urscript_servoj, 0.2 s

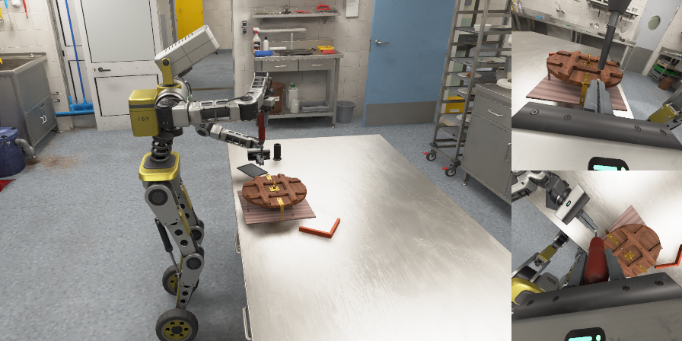R joints 92 6 -80 81 91 -100 15, 436 36 313, 0 0 -100, 87 -50 0, 31. L joints 23 26 -36 68 -54 69 -103, 435 49 112, 1 -100 -6, -100 -1 0, 2. Torso joints 462. Base. Camera 214 -1779 926, 10 90 -42, 99 -11 -1
servoj([1.6075, 0.1061, -1.3980, 1.4223, 1.5820, -1.7530, 0.2703]) # right
rq_move(183) # right
servoj([0.3950, 0.4490, -0.6312, 1.1930, -0.9380, 1.2111, -1.8035]) # left
rq_move(251) # left
set_torso([0.462])
set_base([0.000, 0.000, 0.0000])

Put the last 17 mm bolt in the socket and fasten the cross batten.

servoj([1.6146, 0.0892, -1.4089, 1.4101, 1.5862, -1.7371, 0.2762]) # right
rq_move(255) # right
servoj([0.3950, 0.4518, -0.6297, 1.1999, -0.9364, 1.2095, -1.7996]) # left
rq_move(255) # left
set_base([0.000, 0.000, -0.0001])
